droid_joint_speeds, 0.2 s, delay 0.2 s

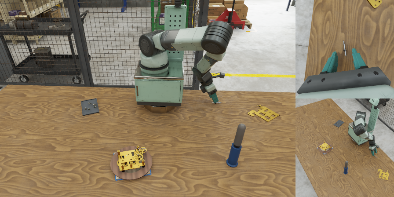R joints -45 68 41 144 24 -48 111, -14 315 46, -12 42 -90, 96 29 0, 46. Camera 1105 63 806, -82 -10 -57, -10 99 -3

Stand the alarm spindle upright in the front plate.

[0.05, 0.03, 0.01, 0.01, -0.07, -0.01, 0.01, 0.56]
